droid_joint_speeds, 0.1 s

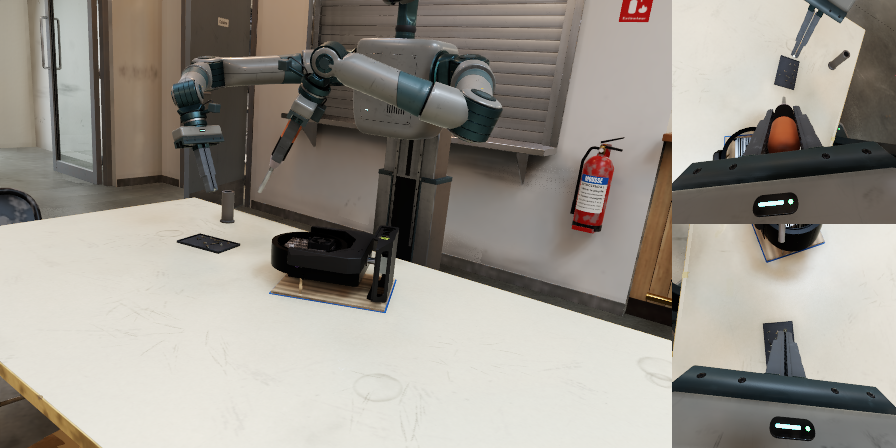R joints 81 46 -93 92 -79 64 -45, 645 -202 166, 0 41 -91, 100 -6 -3, 2. L joints 74 30 -66 97 -88 80 6, 629 27 292, -1 -51 -86, -84 -47 28, 35. Torso joints 761. Base. Camera 1597 917 475, -78 -57 -26, -60 79 8

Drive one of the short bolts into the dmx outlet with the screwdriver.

[-0.03, 0.02, 0.04, 0.00, 0.04, -0.01, -0.16, 1.00, -0.11, -0.31, 0.04, -0.18, -0.08, -0.29, 0.00, 0.80, 0.000, 0.000, 0.000, 0.00]
